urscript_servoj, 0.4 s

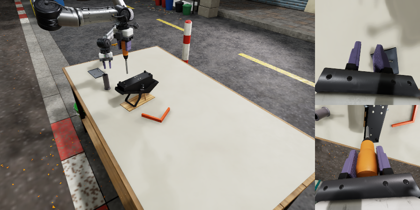R joints 60 34 -79 98 66 -87 -28, 504 -147 375, -1 0 -100, 100 1 -1, 37. L joints 19 24 -95 98 9 -65 41, 186 32 105, 13 -15 -98, -78 -62 -1, 28. Torso joints 636. Base. Camera 1166 -1004 788, -37 70 -61, 88 47 0
servoj([1.0555, 0.5973, -1.3805, 1.7083, 1.1453, -1.5205, -0.4958]) # right
rq_move(154) # right
servoj([0.3324, 0.4234, -1.6647, 1.7106, 0.1613, -1.1316, 0.7222]) # left
rq_move(178) # left
set_torso([0.636])
set_base([0.000, 0.000, 0.0000])

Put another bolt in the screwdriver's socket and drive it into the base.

servoj([1.0475, 0.6154, -1.3760, 1.6553, 1.1434, -1.4820, -0.5663]) # right
rq_move(255) # right
servoj([0.4138, 0.3267, -1.8279, 1.6636, 0.3431, -1.3026, 0.4076]) # left
